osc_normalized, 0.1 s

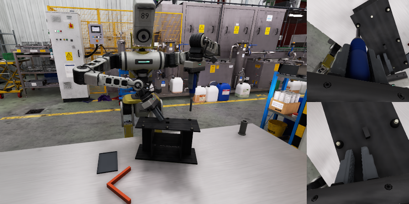R 454 29 205, 28 52 -81, 88 -47 0, 14. L 480 180 378, -1 0 -100, 49 -87 0, 29. Base. Camera 1197 -186 570, -92 21 -34, 22 97 1

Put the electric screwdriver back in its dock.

[0.000, 0.000, 0.000, 0.000, 0.000, 0.000, 0.74, 0.000, -0.001, 0.004, 0.000, 0.000, 0.000, 0.99, 0.000, 0.000, 0.000]
